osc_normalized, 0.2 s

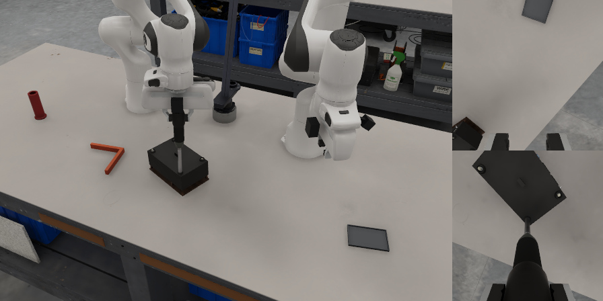R 450 55 1050, 6 -1 -100, -46 89 -4, 37. L 469 479 1091, 0 0 -100, 86 51 0, 32. Camera 1274 567 1697, -71 -31 -63, -41 91 1

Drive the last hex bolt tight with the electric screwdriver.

[0.047, -0.079, 0.016, 0.099, 0.067, 0.006, 0.97, -0.001, 0.000, 0.000, 0.000, 0.000, -0.001, 0.20]
